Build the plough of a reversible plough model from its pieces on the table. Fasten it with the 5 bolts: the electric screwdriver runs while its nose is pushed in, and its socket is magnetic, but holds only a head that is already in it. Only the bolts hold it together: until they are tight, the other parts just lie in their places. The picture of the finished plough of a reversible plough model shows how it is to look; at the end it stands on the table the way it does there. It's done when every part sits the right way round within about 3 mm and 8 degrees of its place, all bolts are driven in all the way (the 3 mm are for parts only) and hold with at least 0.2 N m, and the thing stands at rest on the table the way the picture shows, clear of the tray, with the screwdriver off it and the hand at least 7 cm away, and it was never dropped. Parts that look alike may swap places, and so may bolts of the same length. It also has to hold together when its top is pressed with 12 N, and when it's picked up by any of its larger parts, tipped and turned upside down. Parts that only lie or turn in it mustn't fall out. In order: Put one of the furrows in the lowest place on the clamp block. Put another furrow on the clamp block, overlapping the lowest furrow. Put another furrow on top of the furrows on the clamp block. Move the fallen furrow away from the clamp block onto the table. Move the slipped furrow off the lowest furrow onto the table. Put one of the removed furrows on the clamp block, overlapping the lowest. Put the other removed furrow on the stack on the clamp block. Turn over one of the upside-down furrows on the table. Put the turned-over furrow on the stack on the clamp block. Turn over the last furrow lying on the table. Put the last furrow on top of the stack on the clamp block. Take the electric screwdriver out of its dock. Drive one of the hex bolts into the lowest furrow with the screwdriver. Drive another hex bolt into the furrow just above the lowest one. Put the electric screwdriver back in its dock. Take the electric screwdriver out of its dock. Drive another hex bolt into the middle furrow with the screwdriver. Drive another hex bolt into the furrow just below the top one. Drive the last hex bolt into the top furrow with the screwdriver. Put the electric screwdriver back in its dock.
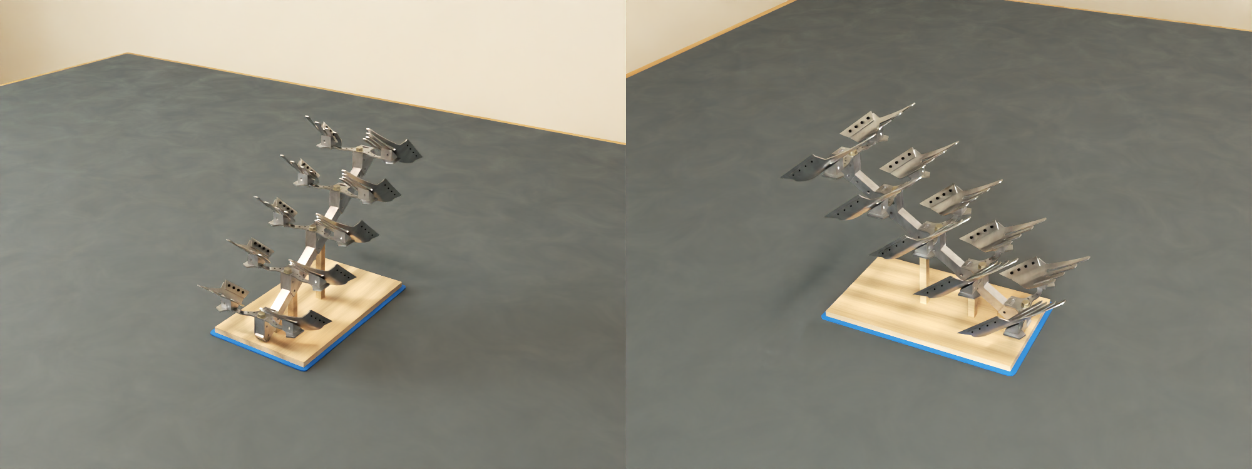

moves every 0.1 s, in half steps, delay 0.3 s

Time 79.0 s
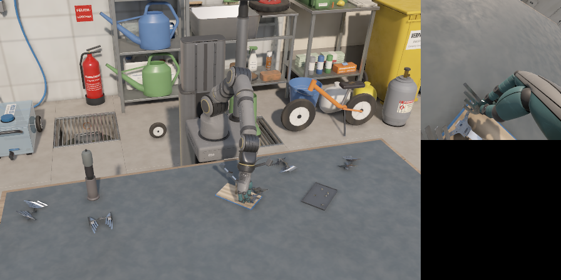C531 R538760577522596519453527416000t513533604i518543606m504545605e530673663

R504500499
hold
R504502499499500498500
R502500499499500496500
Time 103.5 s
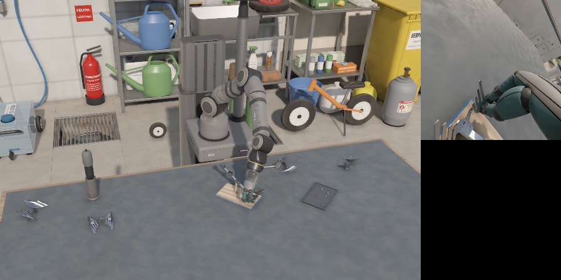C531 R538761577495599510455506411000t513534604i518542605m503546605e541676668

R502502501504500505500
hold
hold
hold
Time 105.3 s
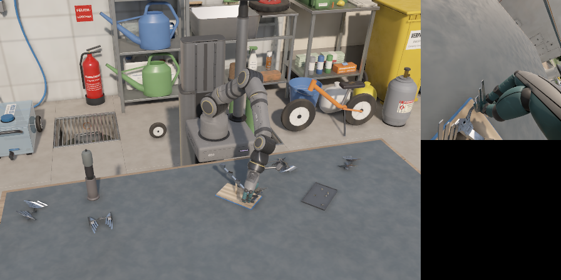C531 R538761577492599512454507411000t513535604i518542606m504546605e542677667

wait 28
Rt501507497
hold
hold
R502498501501500502500
R502496499502498506500
R502492499506498513500
R502492499511496524500
R502494499512496528500
R502500499508496523500t501507498
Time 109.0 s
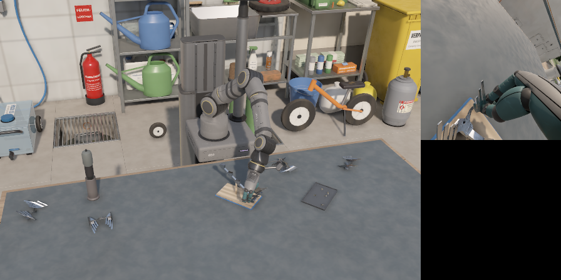C531 R538761577491599513454507411000t513535604i518542605m504546605e542678667

R500504500i500496499
R498506501502498506500
R498506501t501508497
hold
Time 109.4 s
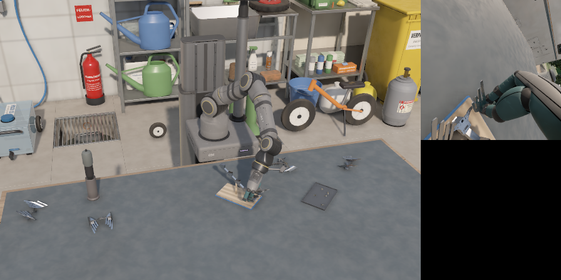C531 R538760577478596517455506411000t513534604i518541605m504545604e545681666

hold
R501502502
Rm499496498
Rt501509497
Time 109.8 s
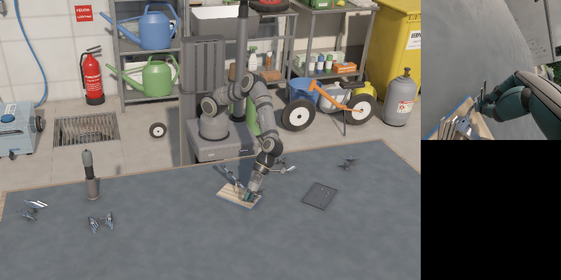C531 R538760577476595518456506410000t513534604i518541605m504545604e545682665

hold
R500500500
hold
hold
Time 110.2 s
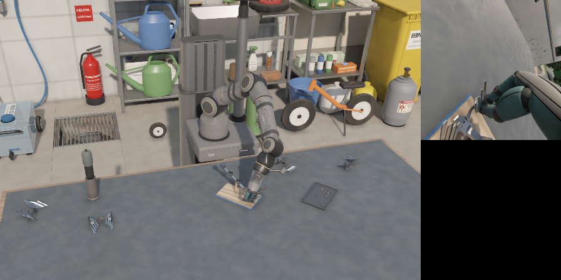C531 R538760578476595518456506410000t513533604i518541605m503545604e545682666

R499502498
R501502498
hold
R501500498
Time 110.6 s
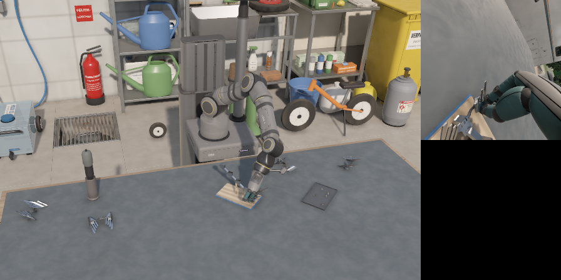C531 R538760578476595518456506410000t513533604i518541605m503545604e546682666

R501500498t501509497
R501500498499500498500
R501500498
R501500498497500497500i499498499
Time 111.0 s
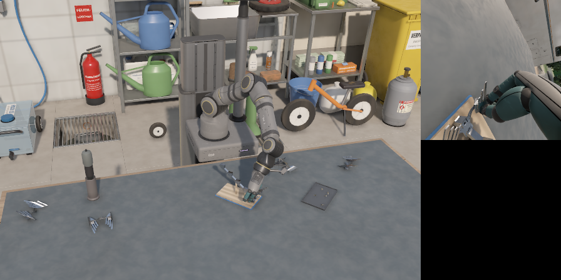C531 R539761577476595518456506410000t513533604i518541605m503545604e546682665

R500500500496500495500
R498500501496500493500
R496502501496500493500
R496502501496500495500
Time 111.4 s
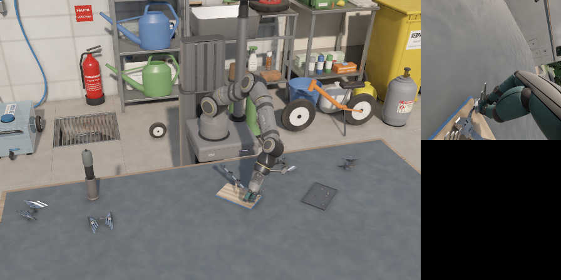C531 R539761577477596517456506410000t513533604i518540605m503545604e545682665

R496500501497500497500
hold
R498500501498500499500t501510497
hold
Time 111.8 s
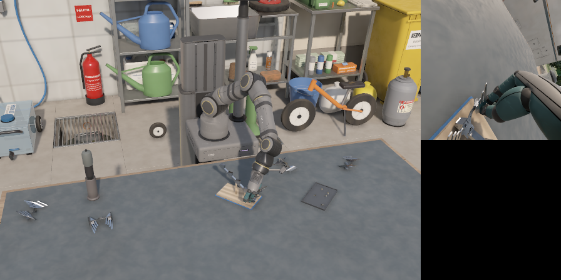C531 R539761577480597516456505410000t513533604i517541605m503545604e545681666

hold
hold
hold
hold
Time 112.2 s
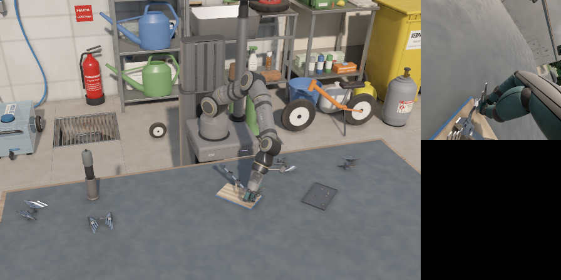C531 R539761577481597515456505410000t513533604i517541605m503545604e545680667

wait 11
Rt500510496
hold
hold
Rm501496499
hold
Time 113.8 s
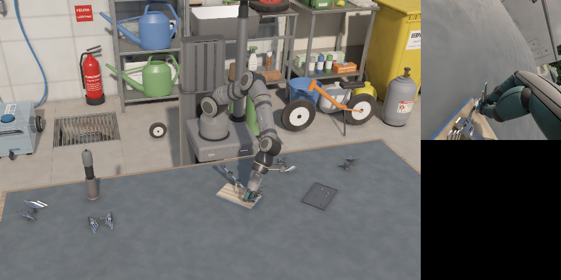C531 R539761577481597514456505410000t512533604i517541605m503545604e545680667

hold
hold
hold
Rt501510497
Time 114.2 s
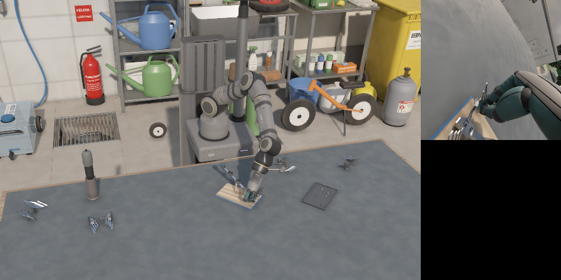C531 R539761577481597514456505410000t512533604i517541605m503545605e545680667

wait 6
Ri500498499
hold
hold
hold
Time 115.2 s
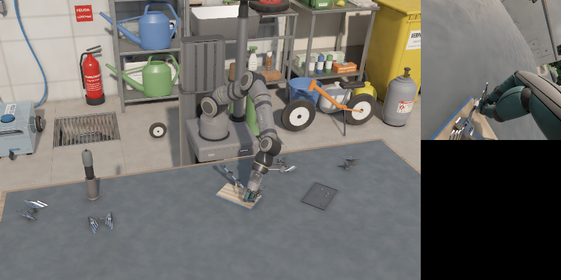C531 R539761577481597514456505410000t512533604i517541605m503545605e545680667

hold
hold
Rm500496497
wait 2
Rm501496498
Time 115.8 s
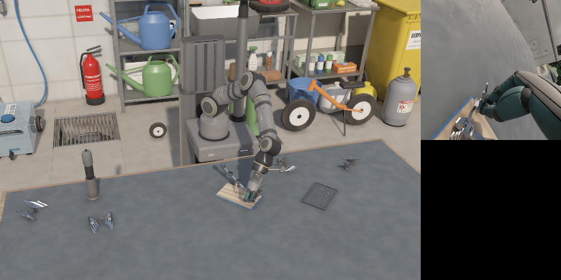C531 R539761577481597514456505410000t512533604i517541605m503545605e545680667

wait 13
Rt502511496
hold
hold
hold
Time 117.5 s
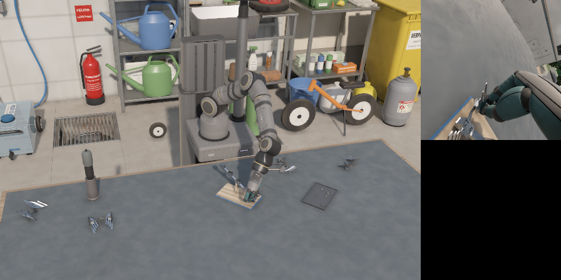C531 R539761577481597514456505410000t512533604i517541605m504545604e545680667

hold
hold
hold
hold
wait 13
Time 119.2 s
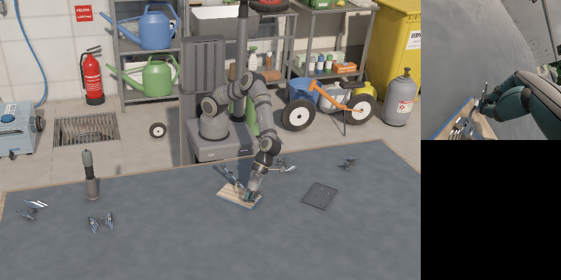C531 R539761577481597514456505410000t513533604i517541605m504545605e545680667

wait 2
R498500499
R498496499501502504500
R497494497503504512500
R496492495506508523500
R498494494506508529500
R499498496506508528500
R499502496
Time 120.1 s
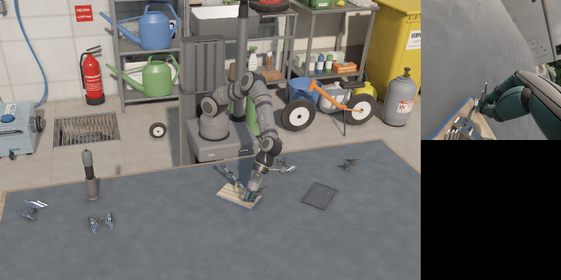C531 R539760577478596516455504411000t513534604i517541605m504545605e545681666

R498506499503504510500
R498506499
hold
R498504501
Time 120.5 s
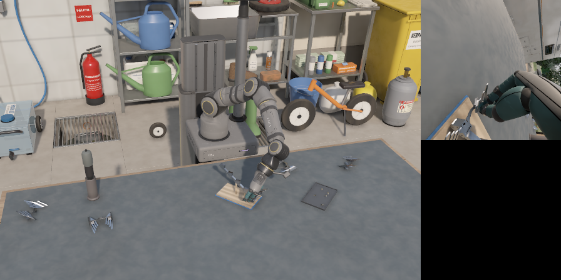C531 R538760577466592519451501413000t513534604i517541605m504545605e549686664

hold
R501502502
hold
R502502501m500496498
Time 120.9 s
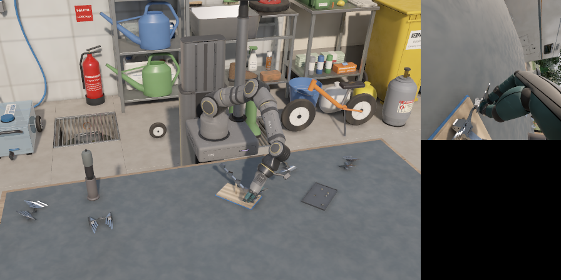C531 R538760577465592520451501413000t513534604i517541605m504545605e549688664

hold
Rt501510497
Rt501509497
R499500498i500497499m500495498
hold
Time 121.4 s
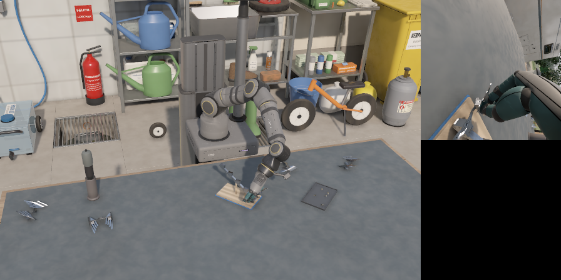C531 R538761577465592520450501413000t513534604i517541605m504546605e549688664

R502500499
hold
hold
R502502499498500499500m500494497
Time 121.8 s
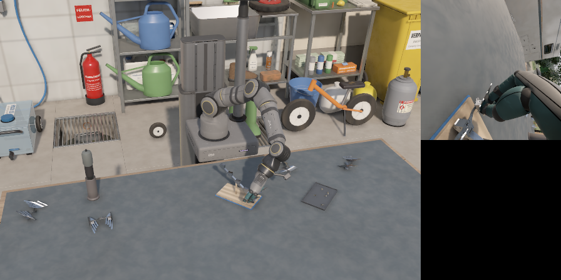C531 R538761577465592520451501413000t513534604i518541605m504546605e549688664

hold
R502500499497498497500
R502500499496498495500
R500500500496500493500
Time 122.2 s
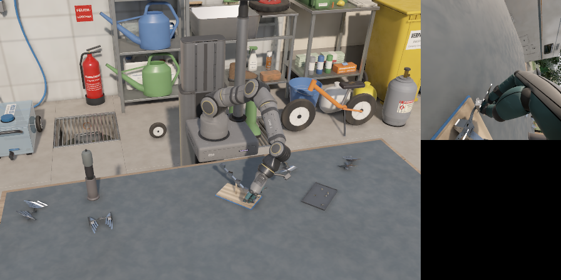C531 R539761577465592520450500413000t513534604i518542605m503546605e549688664

R500500500496500493500
R498500501496500495500
R498500501496500495500
hold
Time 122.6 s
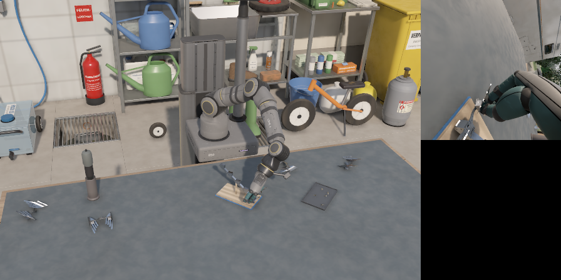C531 R539761577468593518451500413000t512534604i518542605m503546605e549687664

hold
hold
hold
hold
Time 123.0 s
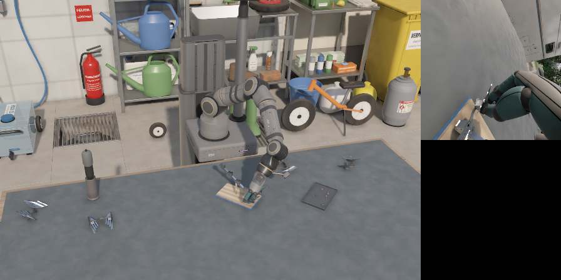C531 R539761577470594517451500413000t512534604i518541605m503546605e549686665

hold
hold
hold
hold
hold
hold
hold
hold
Rm501493497
Rt502509497
hold
hold
hold
hold
hold
hold
Rt502509497
hold
hold
Rm500493496
hold
hold
hold
hold
Rt503509497
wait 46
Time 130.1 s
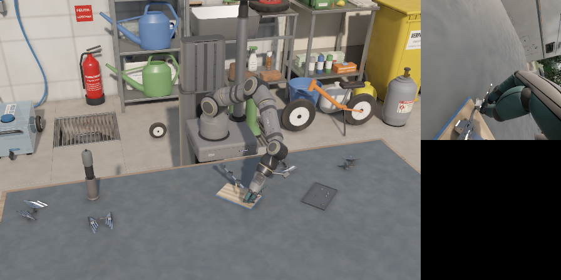C531 R539761577470594517451500413000t513534604i518541605m504546605e549686665

hold
hold
hold
hold
hold
hold
hold
hold
hold
hold
hold
hold
hold
hold
hold
hold
hold
hold
hold
hold
hold
hold
hold
hold
hold
hold
hold
hold
hold
hold
hold
hold
hold
hold
hold
Rt503509497
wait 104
R501500502
R501498502499504502500
R501498502497506505500
R501498502496508507500
R499500502496506507500
R499500504496506507500
R499500502498504507500
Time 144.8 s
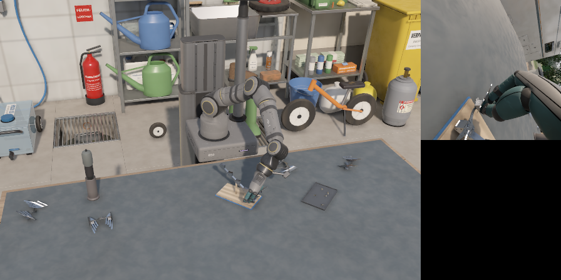C531 R539761577470594517450499414000t513534604i518541605m504546605e549686665

R501500502502504506500
R499502502
R499502502503502503500
R499502502503500503500
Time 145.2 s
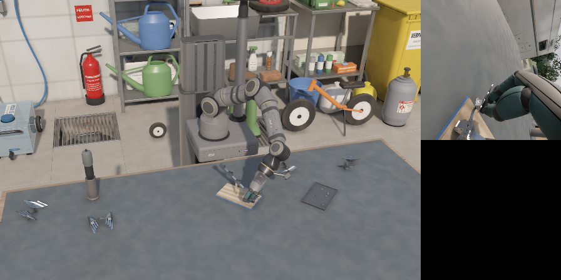C531 R538760577467593515447495415000t514535604i518542605m504546605e551688666

R501502502504500505500t502508497
R501502502504500505500t501508497
R501502502504500507500
R500502500504500507500
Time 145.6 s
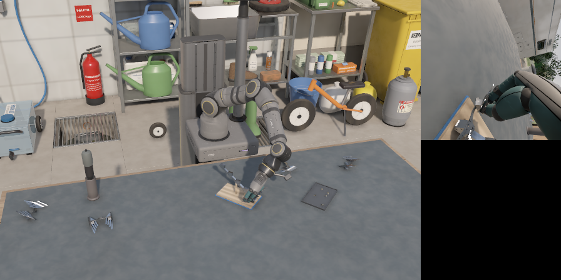C531 R538760577465592517446495416000t514535604i518542605m504546605e551689665

R500502500504500507500i499495498
R500502500504500507500
R500500500504500505500
hold
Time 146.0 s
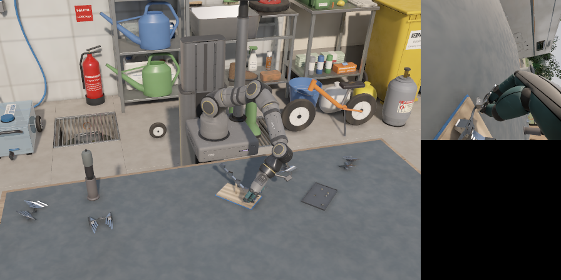C531 R538760577462590519447495416000t514535604i518542606m504545605e551690664

hold
Ri500496499
Rt500509497
hold
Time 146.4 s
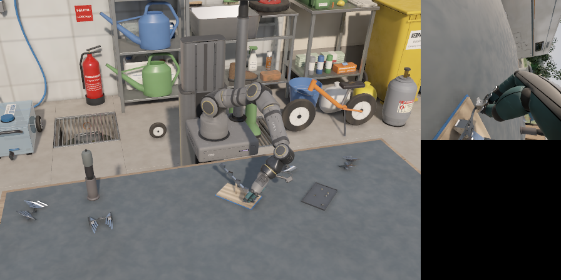C531 R538760577459589521447495416000t514534604i518542605m504545604e552691664

Rt500508497m500495498
R500500500
Rm500494497
hold
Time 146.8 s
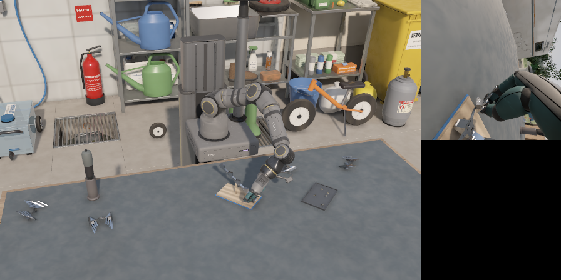C531 R538760577459589521447495416000t514535604i518542606m504545604e552691663

hold
hold
hold
hold
hold
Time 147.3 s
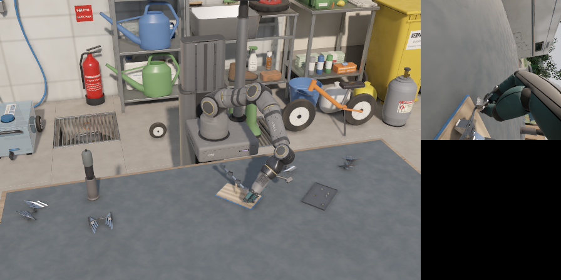C531 R538760577459589521447495416000t513535604i518542606m504545605e552692663

hold
hold
hold
Rt500508497
hold
hold
hold
hold
hold
hold
Rt499507497
hold
hold
hold
hold
hold
hold
hold
hold
hold
hold
hold
Rt501507497
hold
Rt501507498
hold
hold
Ri499495498
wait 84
Rt500505498i500497499m500496498
Rt500501500i500499500m500499500
Rt500499500i500501500m500501500
Rt500498500i500501500m500502500
Rt500498500i500501500m500502500
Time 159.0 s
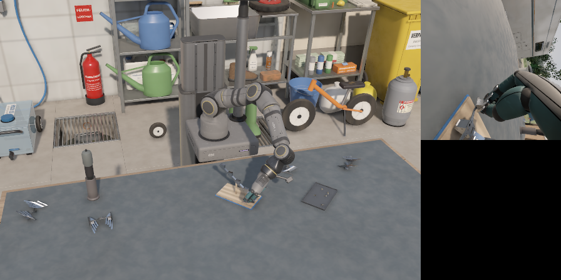C531 R538761577459589521447495416000t513535604i518542605m503545605e552692663

Rt500498500i500505501m500503500
Rt500494500i500510499m500507500
Rt500492500i500516499m500508500
Ri500513499m500505500
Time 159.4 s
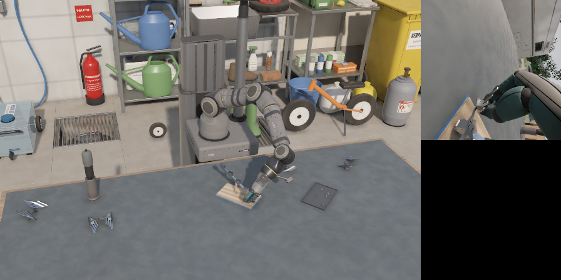C531 R538760577459589521447495416000t513533604i518543606m503548605e552692663

Ri500505499m500501500
Ri500499500
Ri500497500
hold
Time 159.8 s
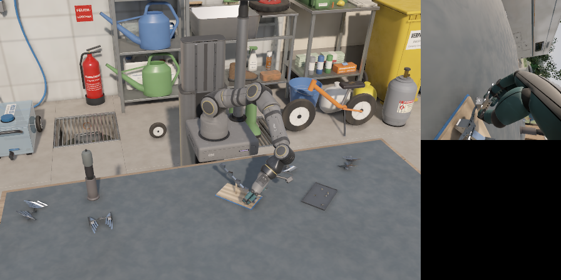C531 R539761577459589521447495416018t512525604i518557605m503555605e552692663

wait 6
R496498501
R492494500
R488488501
R484482500
R482478501
R479478500501500496500
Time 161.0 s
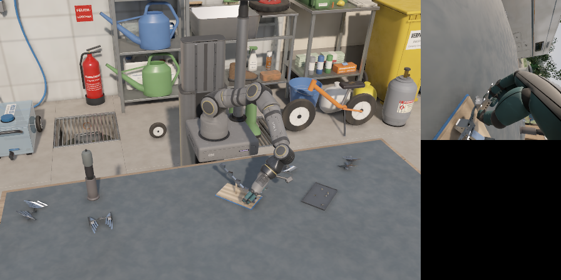C531 R538760577459589521447495416017t513524604i518554605m503554605e552691664

R481478499500498485500
R484480496499496475500
R489484497499494465500
R491486496499492459500
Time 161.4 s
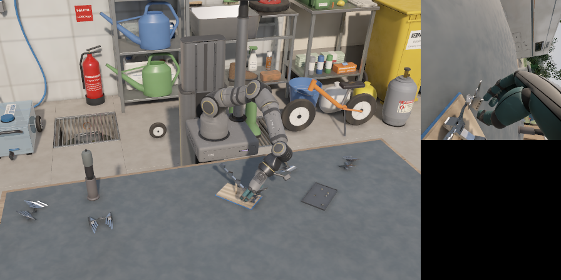C531 R536757578459589521447495415017t513524604i518554605m503554605e550689664

R493488496498492455500
R495488495497492453500
R495488495499492452500
R495488495499492452500
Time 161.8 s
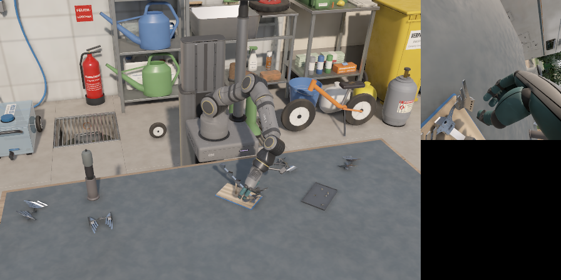C531 R534755577473594519449503414017t513524604i518554605m503554605e545682665

R494488493499492451500
R494488493497492451500
R495488495497492453500
R495490495498492457500
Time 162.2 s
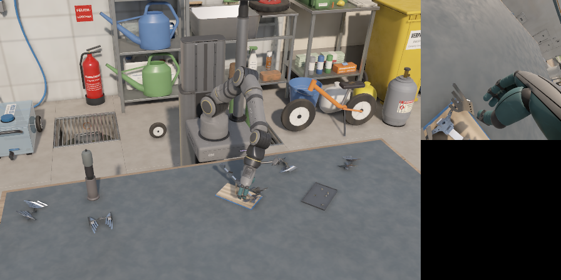C531 R535754576497598518455515412017t513524604i518554605m503554605e536674666

R495492497498492463500
R497494497499494473500
R498496499
R499496498500498492500
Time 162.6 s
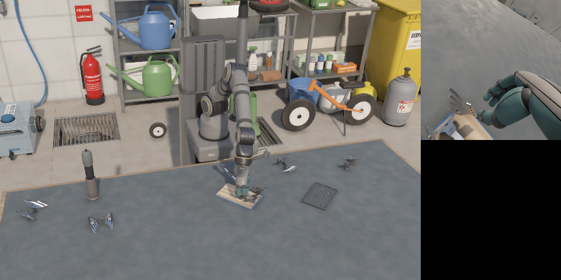C531 R535752576521596518464524410017t513524604i518554605m503554605e526670665

hold
hold
R498500501
hold
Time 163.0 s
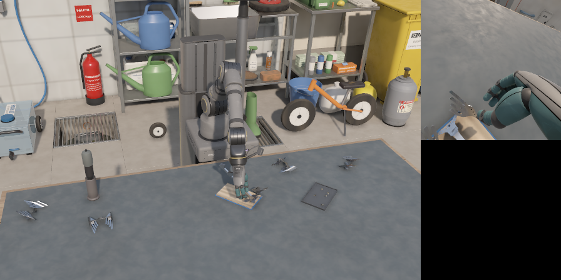C531 R535752575532593518470528409017t513524604i518554605m503554605e521669664

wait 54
R499500498
R503506497500498500500
R506512498500494500500
R512522499500492500500
R515528500500490500500
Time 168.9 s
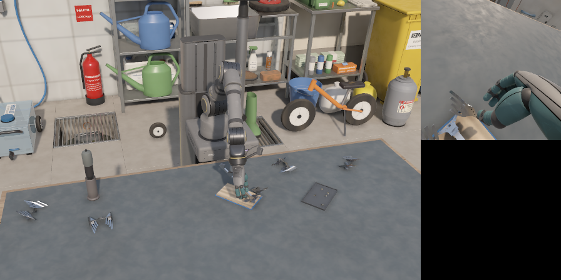C531 R535752575532593518470528409017t513524604i518554605m503554605e520668664

R515532502
R511532503
R507526502
R505520503
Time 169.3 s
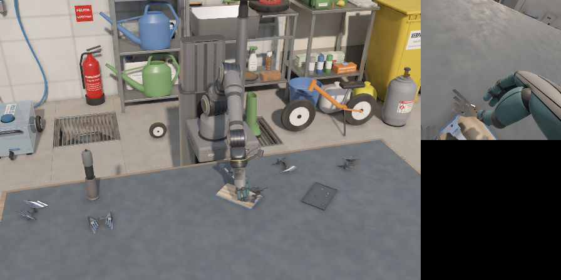C531 R537754575532593519473528408017t513524604i518554605m503554605e521670663

hold
hold
hold
hold
